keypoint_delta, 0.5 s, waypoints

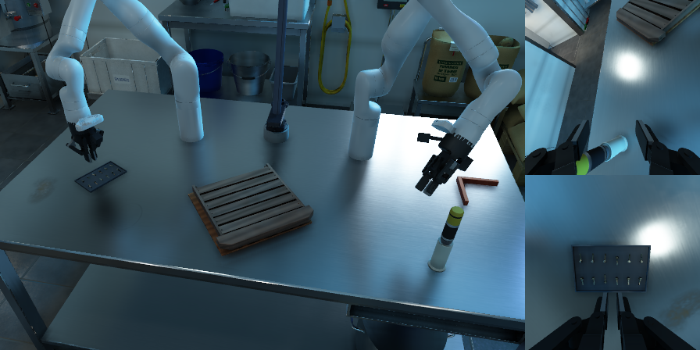R -589 828 1185, 0 100 0, -63 0 -78, 11. L 427 703 860, -54 75 -38, 6 49 87, 62. Camera 914, 0 61 79, 100 0 0

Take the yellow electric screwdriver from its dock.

R500500500 L565513511457469498508498491
